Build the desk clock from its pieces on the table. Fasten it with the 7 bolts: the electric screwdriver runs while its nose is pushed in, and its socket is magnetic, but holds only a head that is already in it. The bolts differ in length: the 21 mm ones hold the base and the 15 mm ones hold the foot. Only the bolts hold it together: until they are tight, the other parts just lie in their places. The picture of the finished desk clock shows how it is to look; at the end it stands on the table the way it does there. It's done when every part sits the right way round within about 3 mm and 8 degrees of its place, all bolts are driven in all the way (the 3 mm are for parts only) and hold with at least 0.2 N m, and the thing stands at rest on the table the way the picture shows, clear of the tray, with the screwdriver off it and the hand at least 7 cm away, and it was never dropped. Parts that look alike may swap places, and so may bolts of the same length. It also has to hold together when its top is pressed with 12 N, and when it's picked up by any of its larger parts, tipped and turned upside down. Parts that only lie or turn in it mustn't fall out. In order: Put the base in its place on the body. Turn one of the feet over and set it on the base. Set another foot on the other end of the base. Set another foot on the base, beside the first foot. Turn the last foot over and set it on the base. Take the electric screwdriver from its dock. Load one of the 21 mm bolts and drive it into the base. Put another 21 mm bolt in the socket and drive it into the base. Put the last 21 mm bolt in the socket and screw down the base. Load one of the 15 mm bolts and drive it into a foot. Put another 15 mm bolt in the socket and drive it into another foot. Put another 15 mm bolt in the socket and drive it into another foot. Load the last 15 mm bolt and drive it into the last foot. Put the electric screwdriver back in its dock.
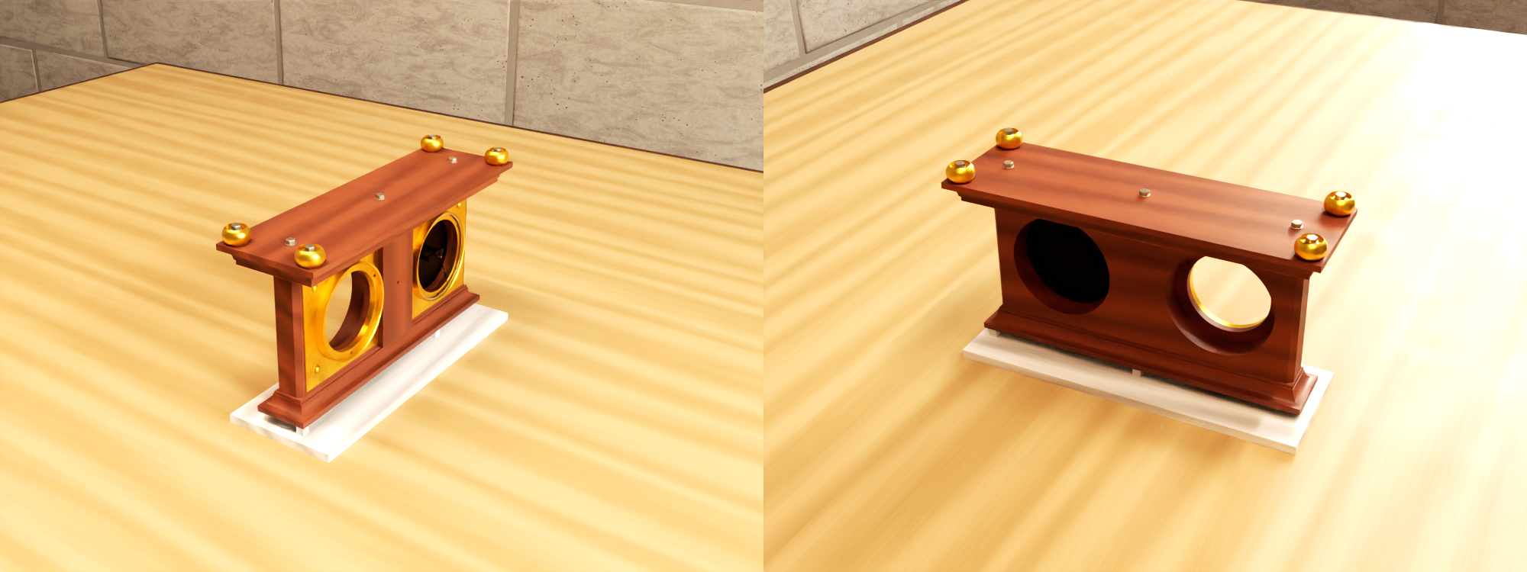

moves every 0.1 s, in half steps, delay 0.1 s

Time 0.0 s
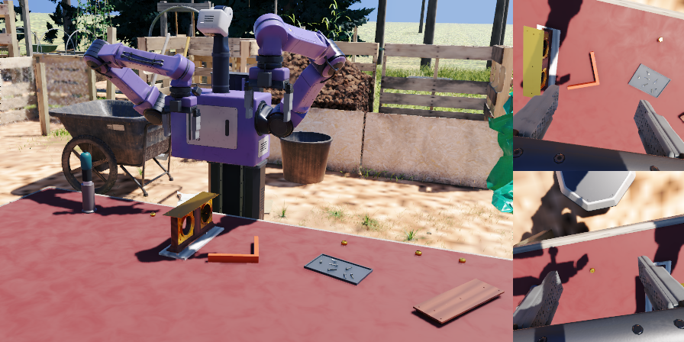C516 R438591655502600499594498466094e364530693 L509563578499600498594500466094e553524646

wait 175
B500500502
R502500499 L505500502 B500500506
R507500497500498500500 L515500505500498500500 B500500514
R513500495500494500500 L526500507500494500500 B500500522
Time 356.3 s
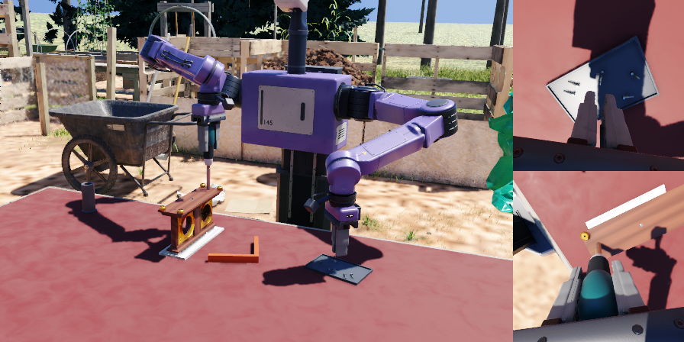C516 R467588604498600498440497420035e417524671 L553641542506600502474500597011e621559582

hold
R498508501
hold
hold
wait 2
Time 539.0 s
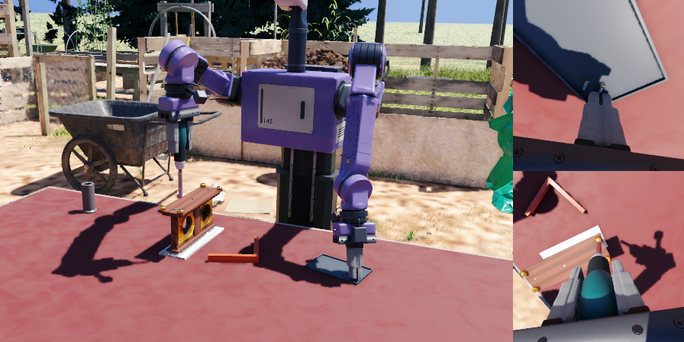C516 R454577553499600498440498420035e449533636 L564651528505594467599500516002e571522583

L497500515504500500500
L497502515512500501500
L497504511524500503500e600518474
L498506505532500505500
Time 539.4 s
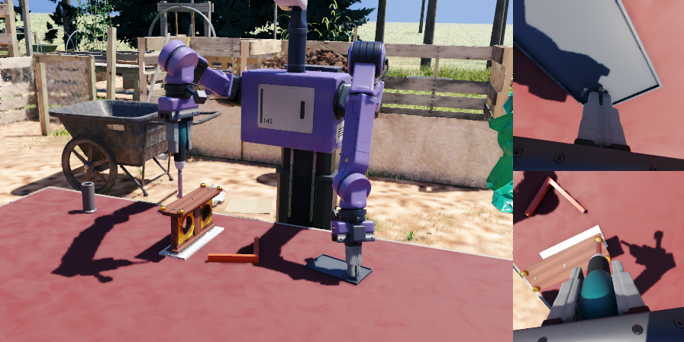C516 R454577554499600498440498420035e449533636 L564651531505595469599500516003e572522583

L503506501535500506500
L504506503531500506500
L499506503522500504500
L497506504
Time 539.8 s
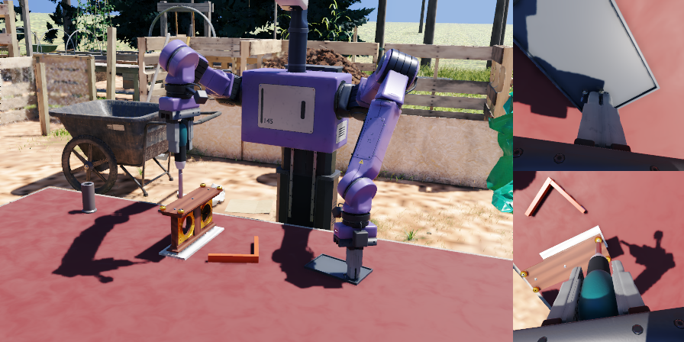C516 R455577553499600498440498420035e449532636 L564652532502599489599500516003e591528578

L498506501
hold
hold
hold
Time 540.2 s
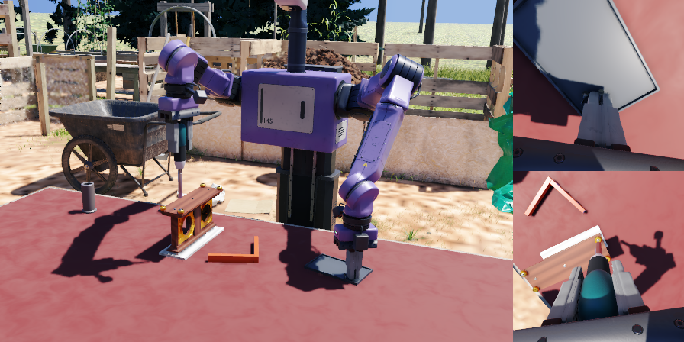C516 R454577554499600498440498420035e449532636 L563652532501600494599500516003e593531577

hold
hold
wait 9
L500504500498500501497
hold
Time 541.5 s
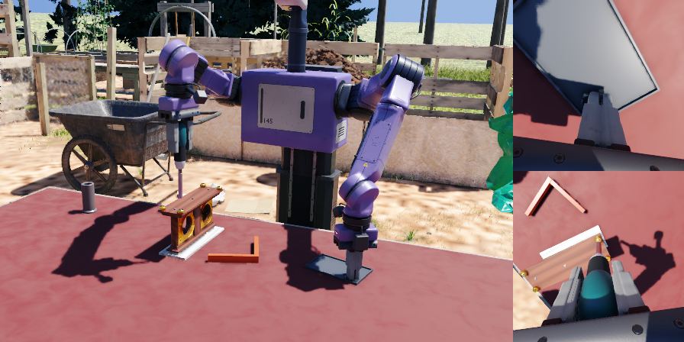C516 R454577554499600498440498420035e449533636 L563652532501600495599500516003e593531577

hold
hold
hold
L502504499500500500507
hold
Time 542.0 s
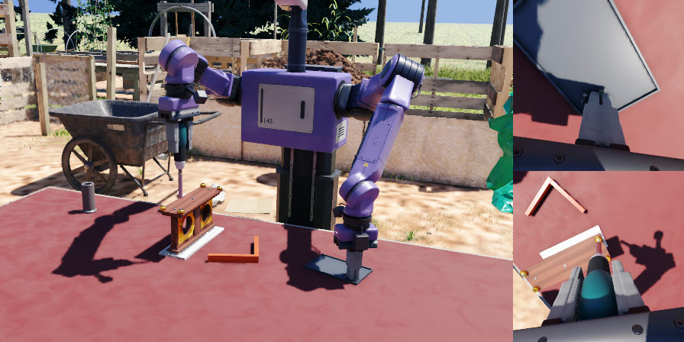C516 R454577554499600498440498420035e449533636 L563652532501600494599500516002e593531577

hold
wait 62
R502498499 L502502499
R508494502 L500496500e505498502
R518490504 L501486502
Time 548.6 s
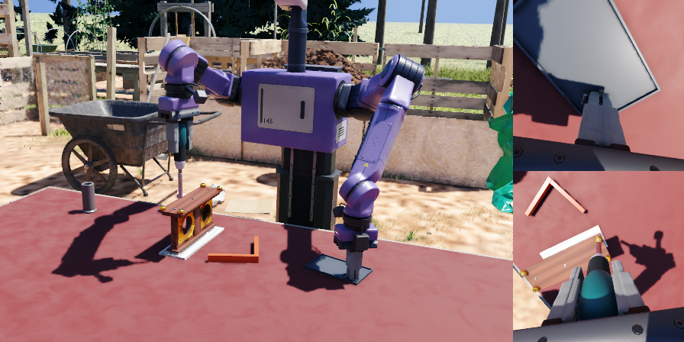C516 R455577554499600498440498420035e449533636 L563652532501600494599500516002e593531577

R537482510 L492472506504498500500
R555476514 L483458511512496501500
R574472520 L469452519522494504500
R588474521 L457452525529492507500
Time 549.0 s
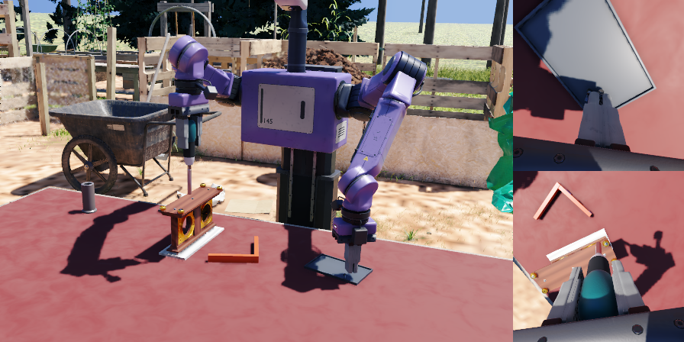C516 R462574555498600498440498420035e449530637 L561647534501600498599500517002e594529578

R598482523 L448456530536492508500
R603494522 L443460533539490509500
R601504523 L438462533541490510500
R596512524 L436464534542488511500
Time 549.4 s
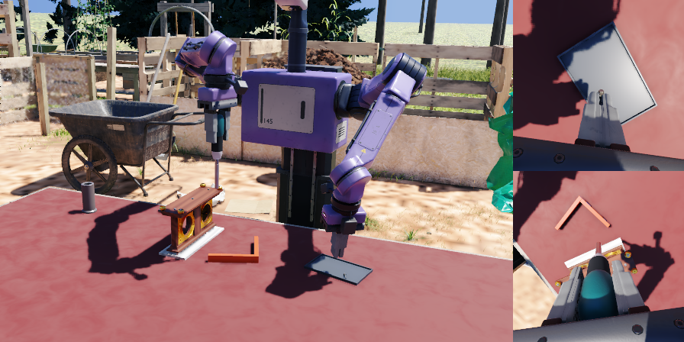C516 R480572559498600498440498420035e451526638 L552639539495598520597500523002e594530578

R586518522 L436464534542488511500e481538485
R573522518 L438466533541488512500
R552518513 L438470533541488512500
R532514510 L436472534542488514500
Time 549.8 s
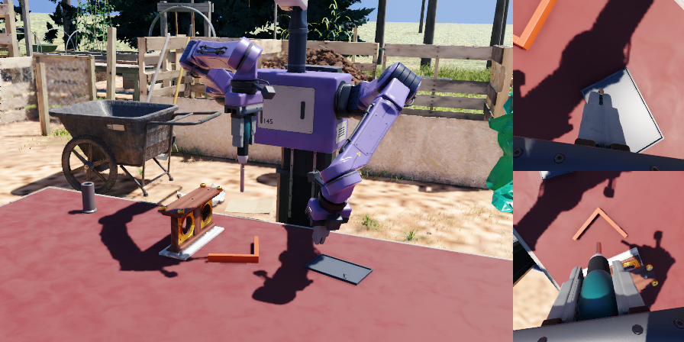C516 R495575563498600498440498420035e455527637 L540632546486589544595500530002e590536575

R514506506 L435472535542488514500
R505502504 L433472536540488515500
L435472535539490518500
L435472532539490518500
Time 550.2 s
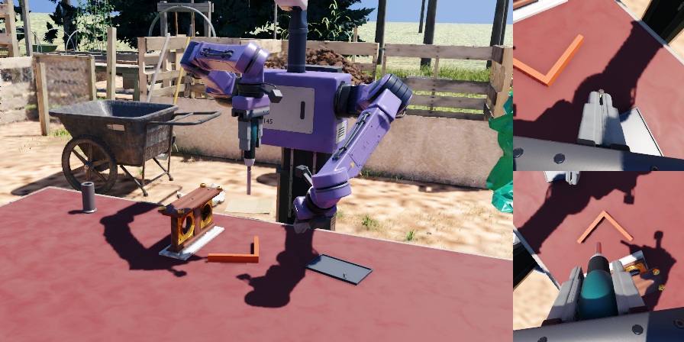C516 R498577563499600498440498420035e455527636 L528626552475573563593500537002e585543573

L437472531539488518500
L436474529539488518500
L434478529539488518500
L434480529540488520500
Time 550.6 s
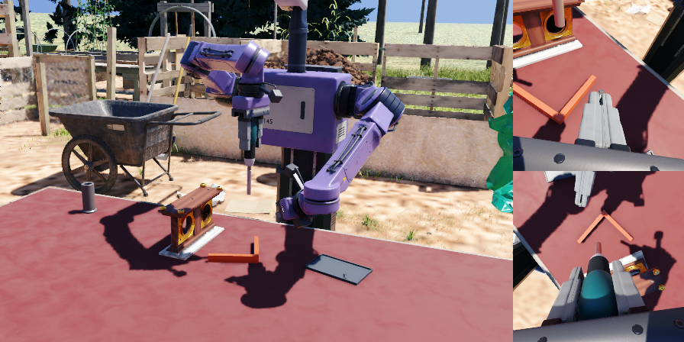C516 R498577563499600498440498420035e455527636 L516620558463552577590501543002e581552572

L434484529538488521500
L437486527536488521500
L445488525533488519500
L453490523529490516500
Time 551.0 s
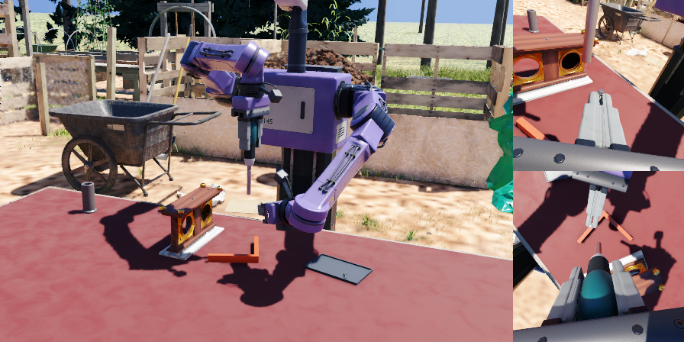C516 R498577563499600498440498420035e455527636 L504617563452528583587501550002e575562573

L466492516523492513500
L476496510514496509500
L487498505507498505500
hold
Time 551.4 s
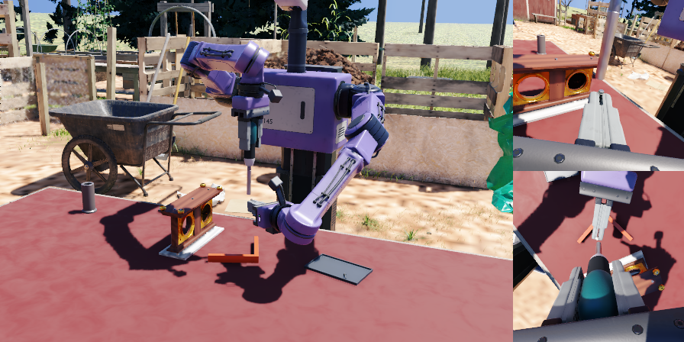C516 R498577563499600498440498420035e455527636 L498615565447513584585500553002e573569574

hold
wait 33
R503500501
R505502497
R507506496
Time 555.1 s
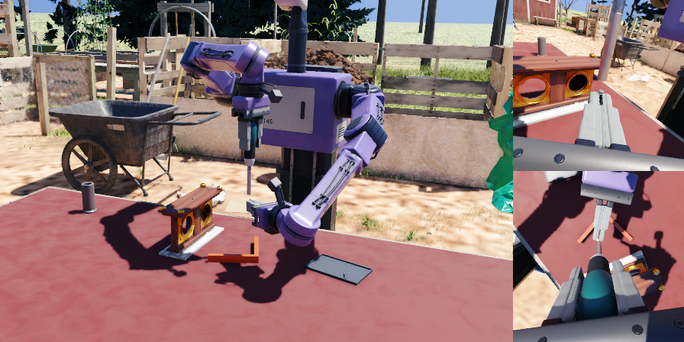C516 R498577563499600498440498420035e455527636 L497615566447512584585500553002e572570574

R506506494
R505508497 L501498502
R502508499
R500508500
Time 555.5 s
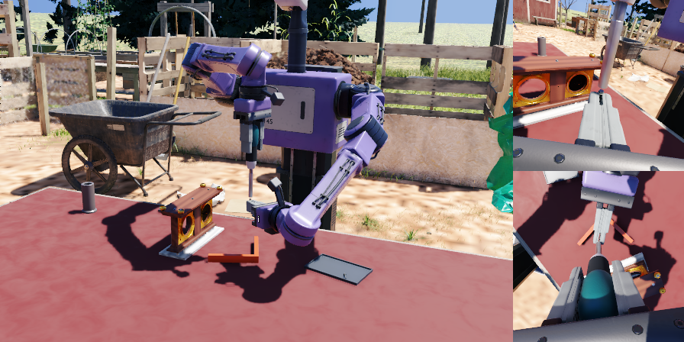C516 R499579562499600498440498420035e457528636 L497615566447512584585500553002e572570574

R500508500
R501508502
R501508502
R501510502
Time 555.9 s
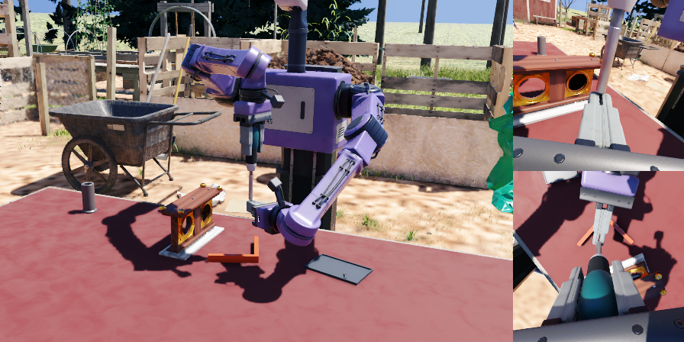C516 R499580562499600498440498420035e456529635 L497616566447513584585500553002e572569574

R501510502
R501512502
R501512502
R501512502
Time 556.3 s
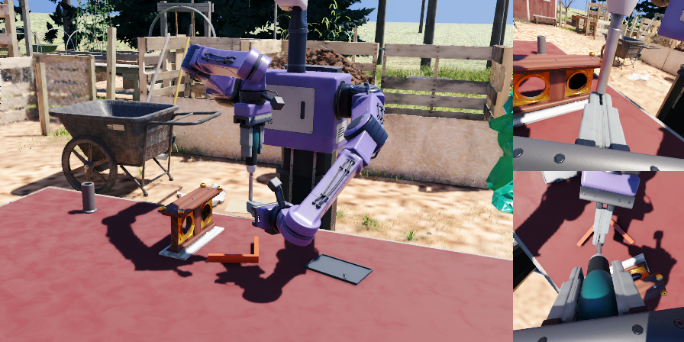C516 R499581562499600498440498420035e456529635 L497616566447513584585500553002e572569574

hold
R501504502
R500498500
R500496500 L500496500501498502507
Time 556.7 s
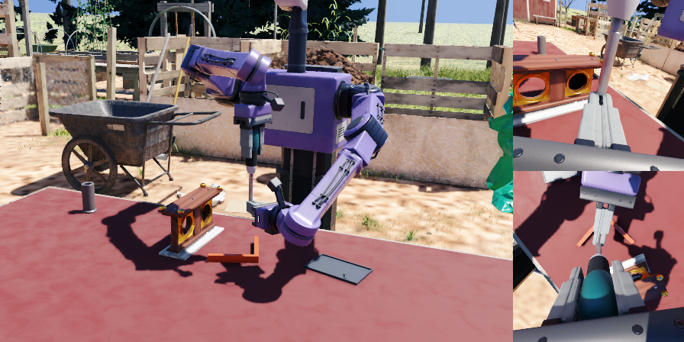C516 R499581563499600498440498420035e456530635 L497616566447513584585500553003e572569574

R500496500 L500496500
hold
L501498502502500499507
L501498502
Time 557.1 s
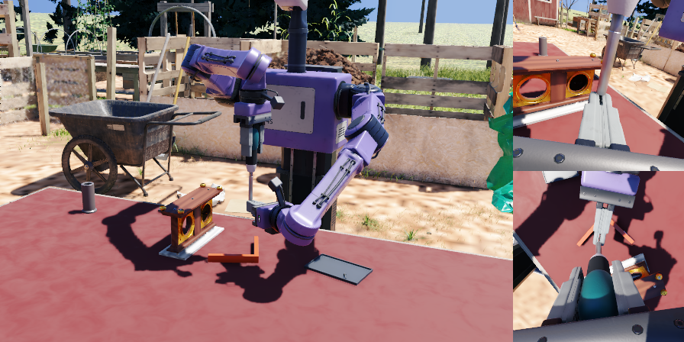C516 R499581562499600499440498420035e456529635 L497615566446512583584501554002e573569574

hold
hold
hold
hold
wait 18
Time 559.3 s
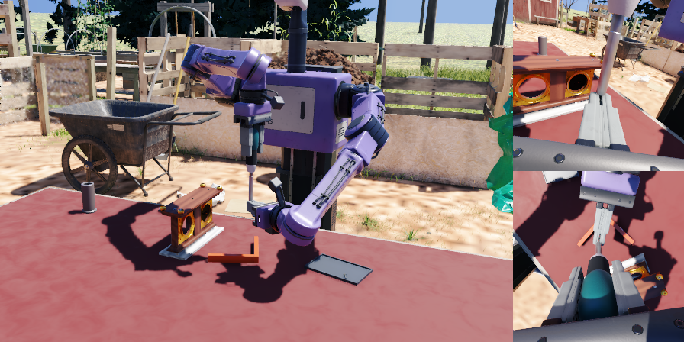C516 R499581563499600499440498420035e456529635 L497615566446512584584500554002e573569574

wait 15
L500498500500500500514
L500498500500500500509
R498498501
hold
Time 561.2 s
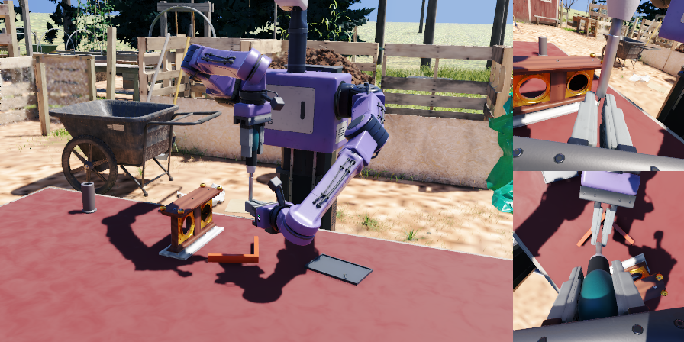C516 R499581563499600498440498420035e456530635 L497615565446512584584500554011e572569574

hold
hold
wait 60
R500492500 L503498496
R499484503 L509498491498502501500
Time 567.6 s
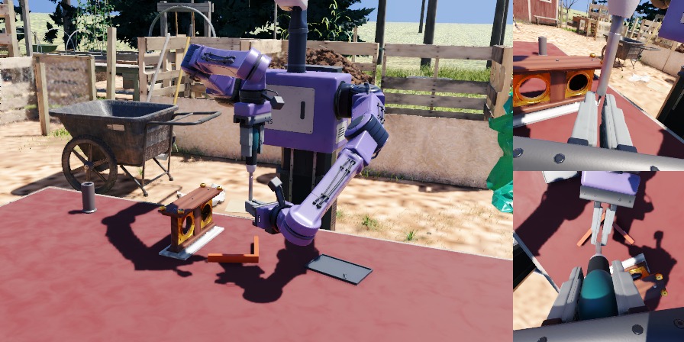C516 R499581563499600498440498420035e456529635 L497615566446512584584500554011e573569574

R492474511 L517494484495502498500
R482470526 L525490480488504495500
R467472545 L534484475480504488500
R451478562 L540482477474508485500
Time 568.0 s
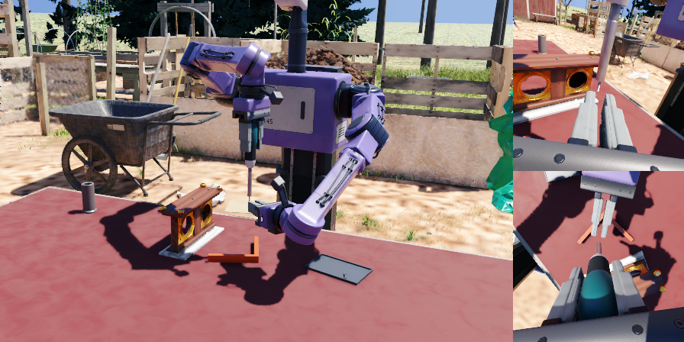C516 R498577564499600498440498420035e454527637 L500614563448515584585501553011e573569574

R438484576 L542478477470508482500
R432490586 L543480479466510479500
R429494592 L545484478464510479500
R428496595 L546490480462512479500
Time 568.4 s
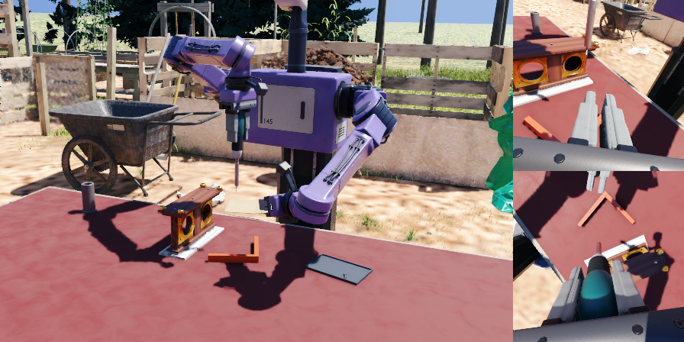C516 R488574577499600497440497420035e439523646 L507612558454535582587500549011e577558572

R426496596 L548494479463512481500
R427498598 L546498480461512482500
R430498594 L547502477461510482500e525444509
R434500589 L547506477461510482500
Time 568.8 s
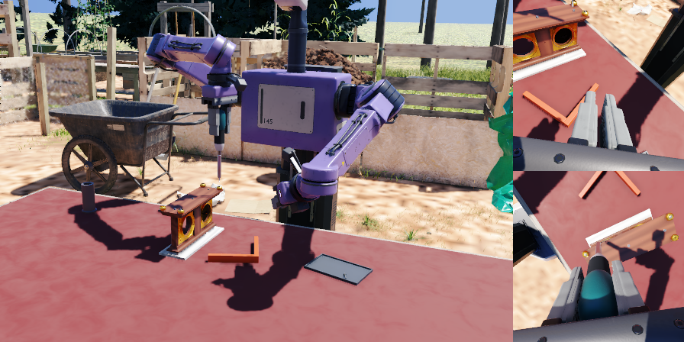C516 R475574594499600497440497420035e423523662 L516611555465559573591501542011e581546573

R446500574 L549510476462510484500
R459504558 L546512476462510484500
R474504536 L546514476460510485500
R487508518 L545516474460512485500
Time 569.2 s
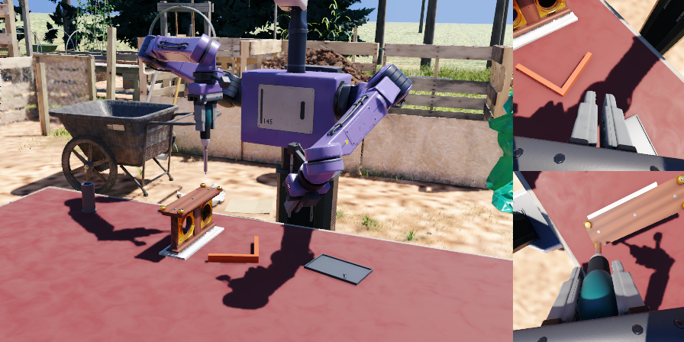C516 R464574608499600498440498420035e414525676 L525613550477578558593501537011e585536575

R497508506 L545516474461512487500
R500508500 L545516474461510487500
R500506500 L545516474459510488500
R500504500 L546518476459510488500e524460519
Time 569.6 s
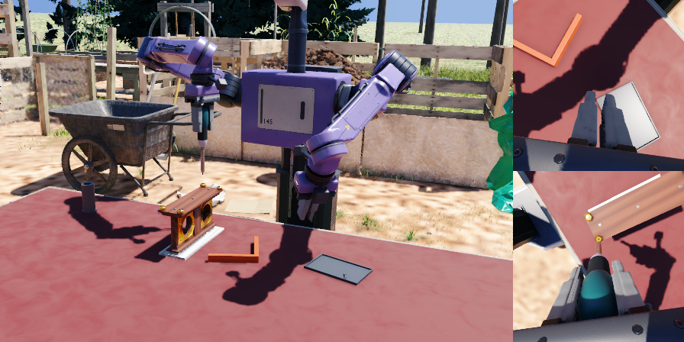C516 R462576610499600498440498420035e413526679 L533617545487592538595501530011e588528578

R501502502 L546522476459510488500
L546526476458510489500
L547532473459510490500
L544534472459510490500
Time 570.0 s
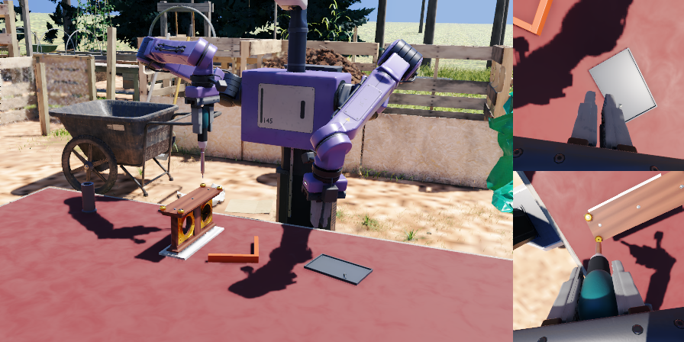C516 R463577610499600498440498420035e413526679 L542622540496599514597500524011e592521582

L542538473459510490500e497478515
L540540474460510492500
L540546474458510493500
L540548474458510493500
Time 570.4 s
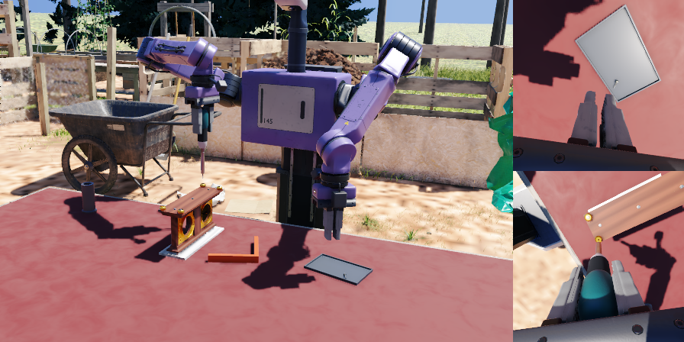C516 R462577610499600498440498420035e413526679 L550629534502599488598500518011e592517585

L538546478462510493500
L533538480468508495500
L525528487476506497500
L516518492483504498500
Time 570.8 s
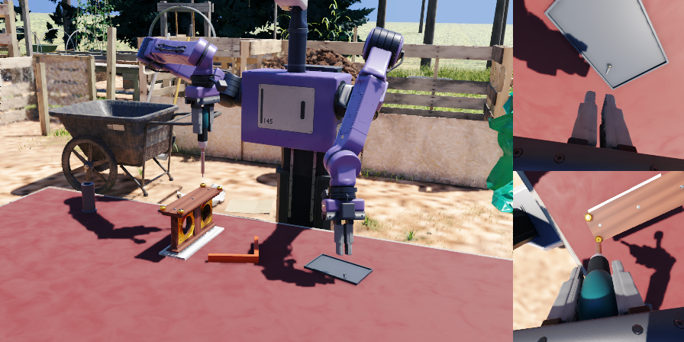C516 R463577610499600498440498420035e413526679 L557637529505593465599500511011e579514587

L509508495491502500500
hold
hold
hold
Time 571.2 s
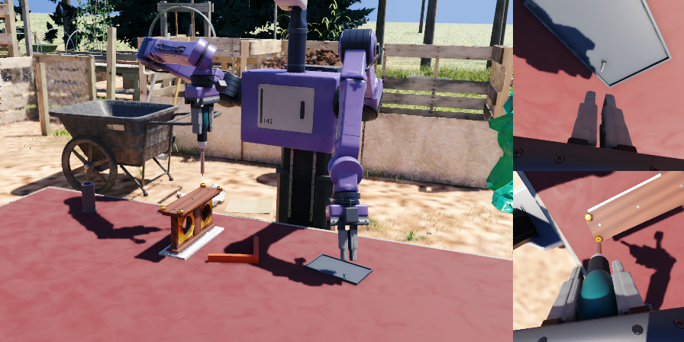C516 R462577610499600498440498420035e413526679 L559640527504590457600500510011e566514590

L500500500
hold
hold
hold
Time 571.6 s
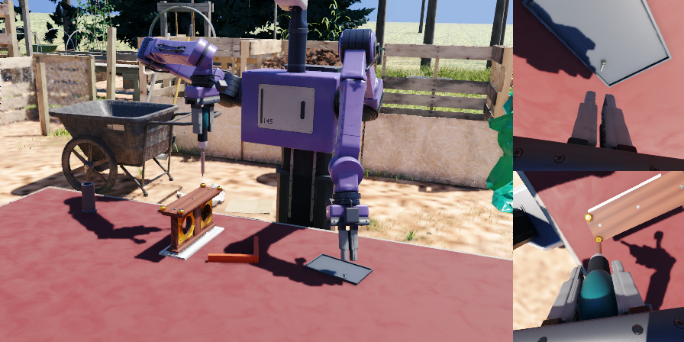C516 R462577610499600498440498420035e413526679 L560640527504590457600500510011e565514590

hold
hold
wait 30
R500502500
R500504500
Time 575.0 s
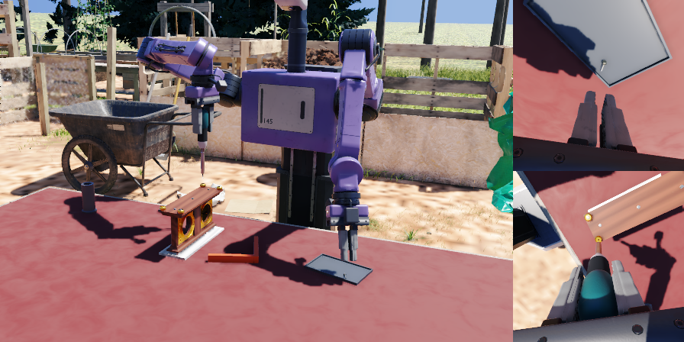C516 R462577610499600498440498420035e413526679 L559640527504590457600500510011e565514590

R500508500
R500508500
R500510500
R500510500
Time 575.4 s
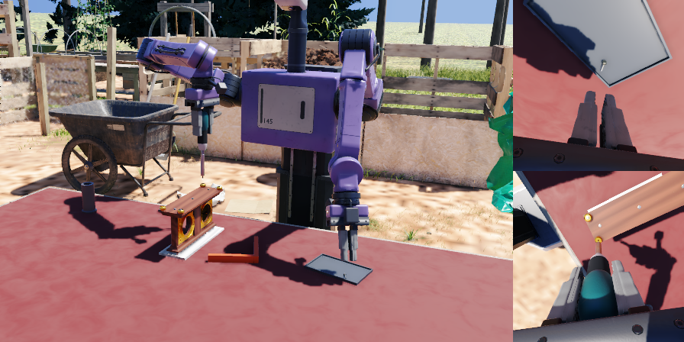C516 R462579610499600498440498420035e413526678 L559640527504590457600500510011e565514590

R500508500
R500508500
R501506502
R501506502
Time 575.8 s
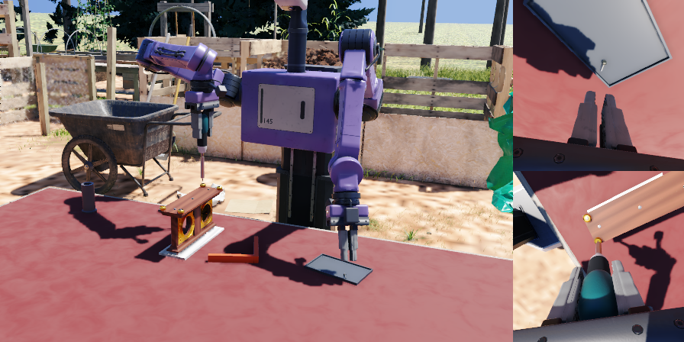C516 R462581610499600498440498420035e412527678 L559640527504590457600500510011e565514590

R501504502
R500504500
R502504499
R502504499
